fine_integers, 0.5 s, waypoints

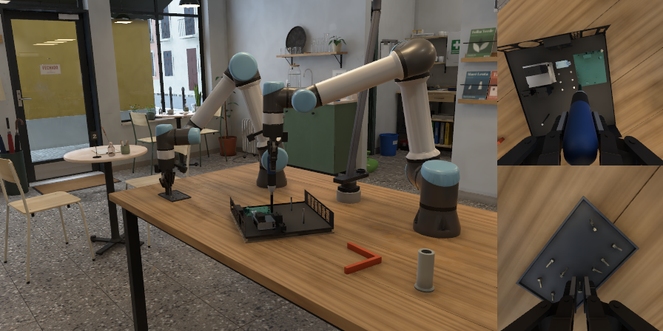R 528 -601 33, 0 0 -100, 80 60 0, 8. L 378 -56 215, 3 -2 -100, -61 -79 0, 32. Camera 1423 1109 567, -61 -76 -22, -78 63 -3
52784,-60055,3288,13999,28091,12,800,37794,-5635,21504,29656,-10069,486,3236

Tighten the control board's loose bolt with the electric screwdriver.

52775,-59969,3349,14000,28092,13,961,37795,-5633,21104,29649,-10079,519,0
